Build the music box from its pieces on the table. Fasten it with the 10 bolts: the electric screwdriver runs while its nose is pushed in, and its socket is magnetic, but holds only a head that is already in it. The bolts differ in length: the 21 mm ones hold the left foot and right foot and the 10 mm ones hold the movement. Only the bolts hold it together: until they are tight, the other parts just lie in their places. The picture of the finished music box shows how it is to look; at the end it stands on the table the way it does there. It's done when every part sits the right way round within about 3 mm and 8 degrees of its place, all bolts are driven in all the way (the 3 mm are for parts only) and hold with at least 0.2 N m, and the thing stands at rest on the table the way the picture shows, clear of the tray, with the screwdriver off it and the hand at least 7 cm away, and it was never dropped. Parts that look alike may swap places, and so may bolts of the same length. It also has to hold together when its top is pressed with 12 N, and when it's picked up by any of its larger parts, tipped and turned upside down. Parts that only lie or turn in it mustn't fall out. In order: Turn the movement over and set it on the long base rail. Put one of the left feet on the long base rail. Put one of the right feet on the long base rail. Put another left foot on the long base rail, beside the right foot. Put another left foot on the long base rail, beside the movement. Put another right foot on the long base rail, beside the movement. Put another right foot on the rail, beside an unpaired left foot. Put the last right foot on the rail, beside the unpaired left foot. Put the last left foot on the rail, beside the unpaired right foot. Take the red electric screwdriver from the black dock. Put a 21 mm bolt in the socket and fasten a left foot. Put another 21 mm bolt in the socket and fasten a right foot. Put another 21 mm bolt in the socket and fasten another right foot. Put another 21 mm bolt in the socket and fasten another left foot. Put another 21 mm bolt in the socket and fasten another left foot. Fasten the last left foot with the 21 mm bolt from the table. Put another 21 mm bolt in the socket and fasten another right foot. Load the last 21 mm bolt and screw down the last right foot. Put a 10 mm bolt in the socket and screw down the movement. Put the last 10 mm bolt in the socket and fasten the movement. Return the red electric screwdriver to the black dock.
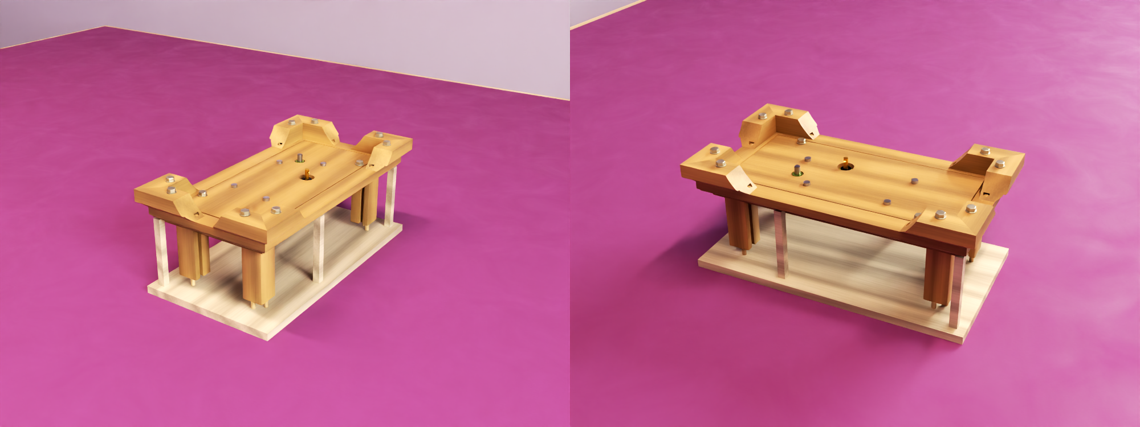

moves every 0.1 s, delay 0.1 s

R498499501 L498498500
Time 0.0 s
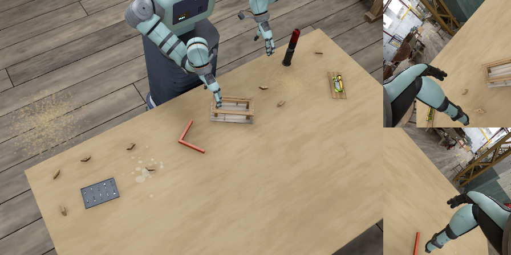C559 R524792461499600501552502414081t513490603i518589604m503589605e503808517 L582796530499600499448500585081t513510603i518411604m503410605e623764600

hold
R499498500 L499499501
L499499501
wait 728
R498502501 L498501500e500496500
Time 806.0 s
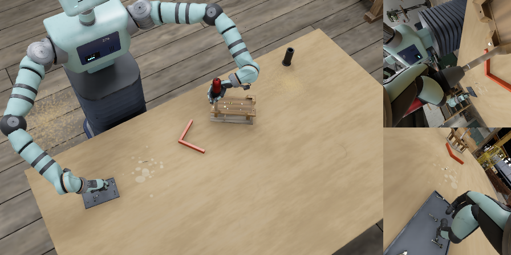C559 R407867392498600500595502530005t515527590i515553591m505536562e338791427 L526823476457547423586494448000t513464601i517458604m503465601e526769550

L507496512490500506500
L509496514488500507500
L509497514487500507500
L509498513488500508500
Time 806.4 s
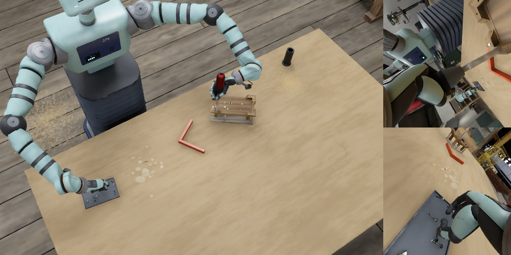C559 R407867392498600500595502530005t515527590i515553591m505536562e338791427 L529821480453532417586495450000t513465601i517458604m503465601e527772553

L508499514488500508500
L508500514488500507500
L507501514489500507500
L504499509493500504500
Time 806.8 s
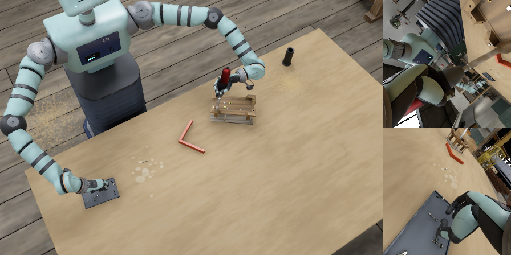C559 R407867392498600500595502530005t515527590i515553591m505536562e338791427 L533821486451511414587497450000t513465601i517458604m503465601e528778555

L500496504t502479490
L499494502
L500493502
L501493504i498521488
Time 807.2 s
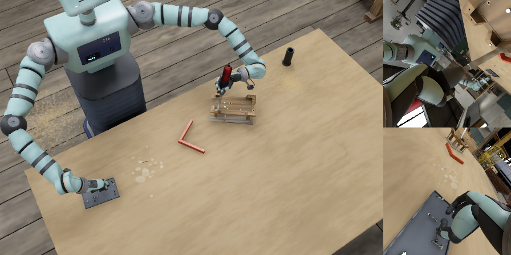C559 R407867392498600500595502530005t515527590i515553591m505536562e338791427 L534820488451506413587497450000t513464601i518459604m504465601e528781556

L501494505
hold
hold
hold
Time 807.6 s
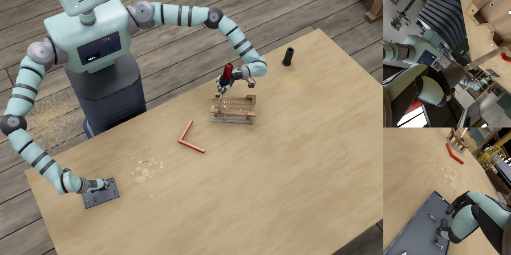C559 R407867392498600500595502530005t515527590i515553591m505536562e338791427 L535819489451506413587497450000t513465601i517459604m504465601e528780557

L498498500500500500500
hold
Li498521487
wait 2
L498497501i498520488
hold
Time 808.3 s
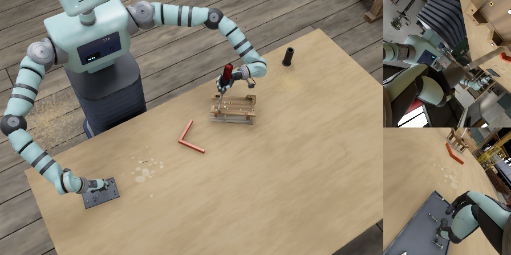C559 R407867392498600500595502530005t515527590i515553591m505536562e338791427 L535819489451505413587497450000t512465601i517460603m504465601e528780557

hold
hold
hold
hold
hold
hold
hold
hold
hold
hold
hold
hold
hold
hold
hold
Li498521487
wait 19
Lt502480491
hold
hold
Lt503479490
hold
hold
hold
hold
hold
hold
hold
hold
hold
hold
hold
hold
hold
hold
hold
hold
Lt503479491
hold
hold
Li498521487
Lt503479490
hold
hold
hold
hold
hold
hold
hold
hold
hold
R498500502499501500500 L499495502
R496506503499505500500 L500488504501500500500
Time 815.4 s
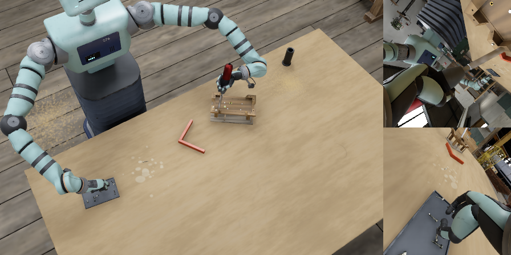C559 R407867392498600500595502530005t515527590i515553591m505536562e338791427 L535819489451505413587497450000t512465602i517460603m504465601e528780557

R495510504500508500500 L500481505503499502500e500490502
R495510505500507499500 L496479502507496507500
R496509504500504499500 L492482497510495510500
R497509502500502500500 L488489491511495512500
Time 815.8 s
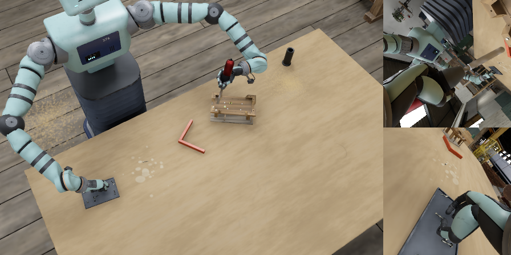C559 R406872394498600500598502521005t515527590i515553591m505536562e335792428 L535812490454508412589507454000t512465602i517460603m504465601e528776560

R499507501 L485495486512494512500
R499503501t500502499i500498499 L481501483512494512500
R499500501t500504499i500496499m500500498 L478504481512494512500e500496493
R498500501t501506498i501495498m500500497 L477506478512494511500
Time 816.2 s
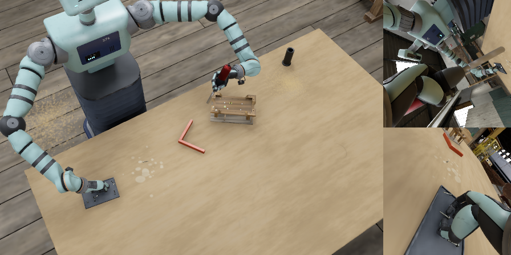C559 R406874394498600500598502520004t515528590i515552590m505536562e336794428 L528812483459515410588531465000t512465602i517460603m504465601e528773561

R498500500t500503499i500497499 L476508475512494511500
R499500500t500503499i500497499m500500497 L475511473512493512500t503480491
Rt500501500i500499501 L474514472511493512500e499504481
Rt500502500i500498501m500500497 L473516472511494511500
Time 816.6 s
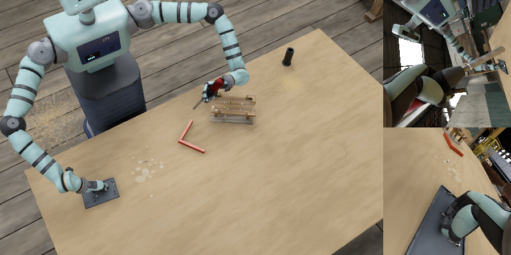C559 R406875394498600500598502520000t515532588i516547589m505536558e336794428 L518817471464524410583552481000t512465602i517460603m504465601e527773556

Rt500503499i500497500 L471515470512494511500
Rm500500497 L470515469512493512500
Rt500501501i500499501 L470516469512493511500e496510473
Rm500501499 L469518469512494511500
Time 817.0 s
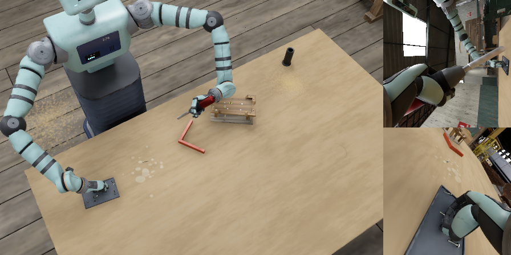C559 R406874394498600500598502520000t515534588i516546589m505536555e336794428 L507826457467533411572569499000t512465602i517460603m504465601e526776547

Rm500501501 L468520468511494511500
R498498501t500501500 L469520468511494510500e490517469
R498496501i500498500 L470519468511494510500
R499493501t500502500m500500501 L471517470510494509500e487516470
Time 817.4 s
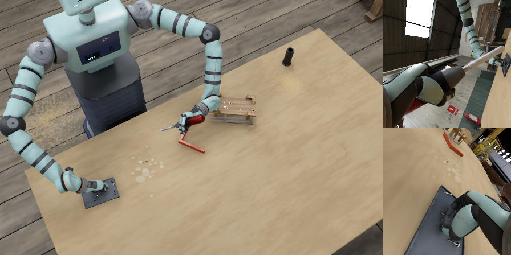C559 R406874394498600500598502520000t515534589i516546590m505537555e336794428 L494836442468542415559579517000t512465602i517460603m504465601e523782535

R500490501t500502499 L473515474508495508500
R500489501t500503499i500497499 L480510480506496506500
R499489502t501504498i501496498m500500499 L487506487504497503500
R499489502i501495498m500500498 L494502495
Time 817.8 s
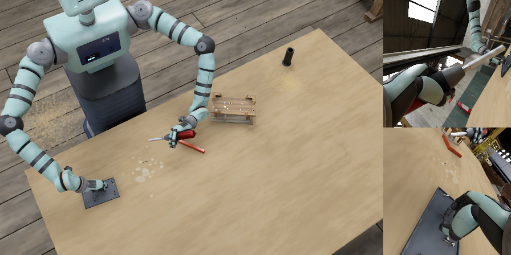C559 R405871394498600500598502520000t515534589i516545591m505537556e335792428 L484843431467547418548583529000t512465602i517460603m504465601e518789524

R500491501t501505498
R500494501 Li498522486
Rm500501499
Ri501495497
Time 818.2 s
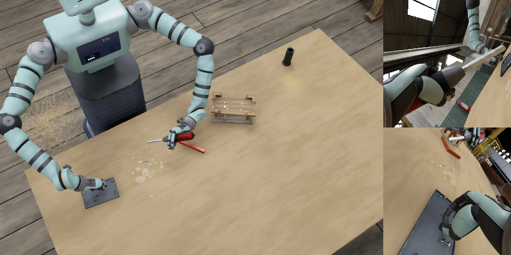C559 R405868394498600499598502520000t515534590i516545591m505537554e334790428 L483844430468548418547583530000t512465602i517460603m504465601e517790523

hold
hold
hold
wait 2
L499497501
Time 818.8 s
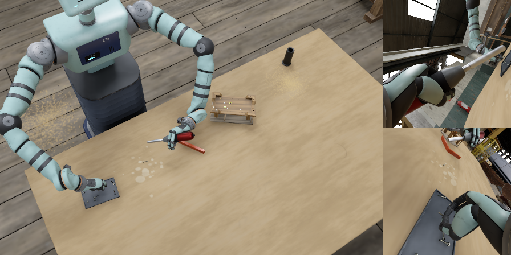C559 R405868394498600500598502520000t515534590i516545591m505538553e334790428 L483844430468548418548583530000t512465602i517460603m504465601e517790523

hold
R501497505500499500500
R506493514499495499500
R511490524498491498500
R515489534498487498500
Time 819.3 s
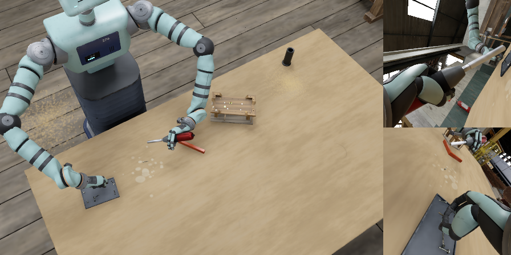C559 R407867397499600498597501525000t515534590i516545591m505538553e334789428 L483844430468548418548583530000t512465602i517460603m504465601e517790523

R516490540498484498500
R515493540498482497500
R514495539498482497500 L500498502501500500500
R513496539498482497500
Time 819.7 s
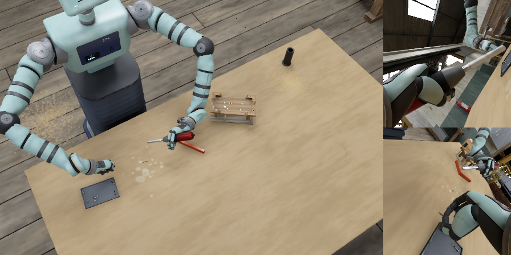C559 R415864414504600495588499548000t515534590i516545591m505538553e334787428 L483844430468548418547583530000t512465602i517460603m504465601e517790523

R513496538498482497500
R513498537498482498500
R513499536498481498500
R513499533498481497500
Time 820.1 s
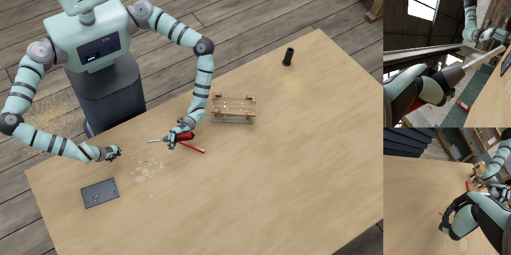C559 R421864430509599493571498570000t515534590i516545591m505538553e338787427 L483844431468548418547583530000t512465602i517460603m504465601e517790523

R513499532498482497500
R512499531498482497500
R512498529498482497500
R514498527498482497500
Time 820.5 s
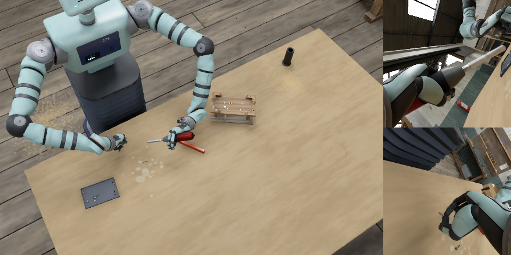C559 R427864443516599493548498588000t515534590i516545591m505538553e345789426 L483844430468548418547583530000t512465602i517460603m504465601e517790523

R516498525498482497500
R518498522498482497500 L499498501500500500500
R520498517498483497500
R521498512498485498500
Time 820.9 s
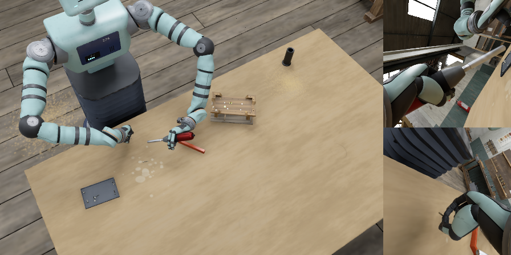C559 R436864453522598495522500597000t515534590i516545591m505538553e356790426 L483844430468548418547583530000t512465602i517460603m504465601e517790523

R519497507498489498500
R516495502499494499500
R512493500
R511492499
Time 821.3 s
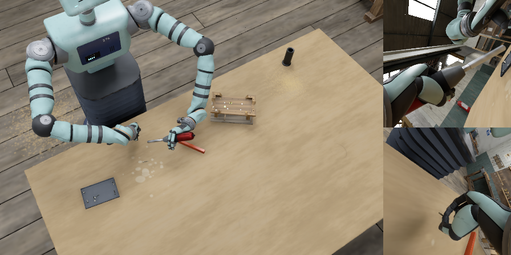C559 R444863455524597497508501600000t515534590i516545591m505538553e367791428 L483844430468548418547583530000t512465602i517460603m504465601e517790523

R508493500499501499500
R503495501 L499497501
hold
hold
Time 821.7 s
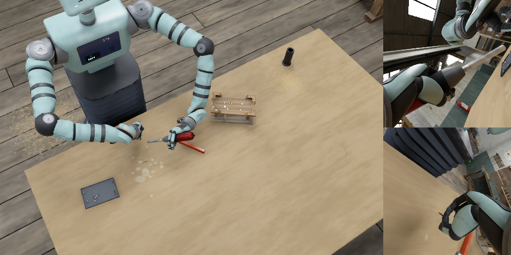C559 R447861455524597496509502600000t515534590i516545591m505538553e370790428 L483844430468548418547583530000t512465602i517460603m504465601e517790523

hold
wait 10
L499497503
L497497509
L495497517e505496507
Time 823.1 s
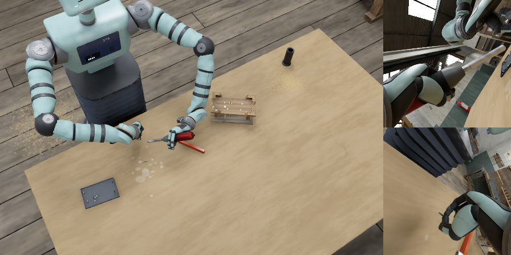C559 R447861455524597496509502600000t515534590i516545591m505538553e370790428 L483844431468548418547583530000t512465602i517460603m504465601e517790523

L494497522
L493498522
L491501515
Ri501495496 L489502508
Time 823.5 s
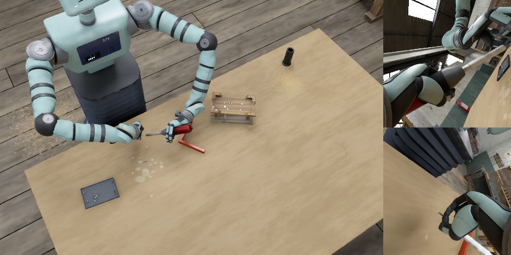C559 R447861455524597496509502600000t515534590i516545591m505538553e370790428 L480844440468548418547583530000t512465602i517460603m504465601e520788529

R499499500 L491501503
L496499501
hold
hold
hold
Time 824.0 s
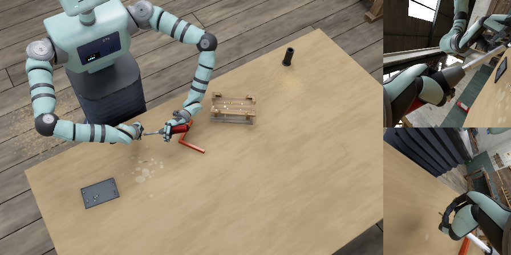C559 R447861454524597496509502600000t515534590i517545591m505538553e370790428 L478845441468548418547583530000t512465602i517460603m504465601e520789530

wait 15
Rt501504498
hold
hold
hold
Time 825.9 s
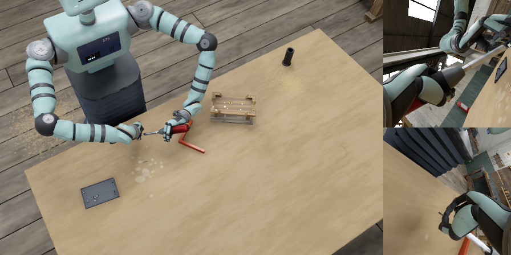C559 R447861454524597496509502600000t516534590i517545591m505538553e370790428 L478845441468548418547583530000t512465602i517460603m504465601e520789530

hold
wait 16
R499498501499502499500
R499498501498503498500
R501497501498503498500
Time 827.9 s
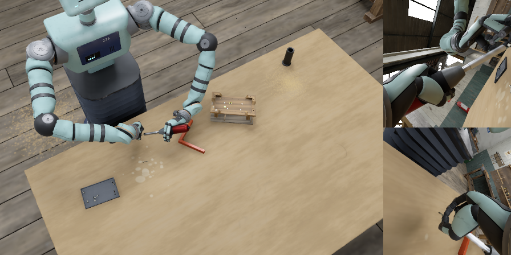C559 R447861455525597494511503599000t516534590i517545591m505538553e369790428 L478845441468548418547583530000t512465602i517460603m504465601e520789530

R503496500499503499500
R503496500
R502495501
R501496501
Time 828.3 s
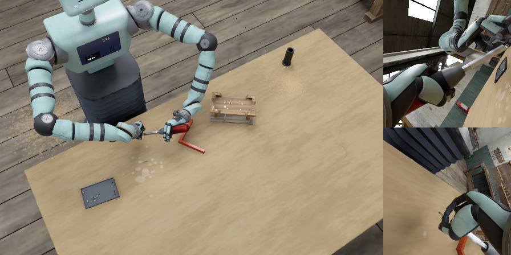C559 R449860454526596492514504599000t516534590i517545591m505538553e369790428 L478845441468548418547583530000t512465602i517460603m504465601e520789530

R501497501
R501497501
R501497500
R501497500
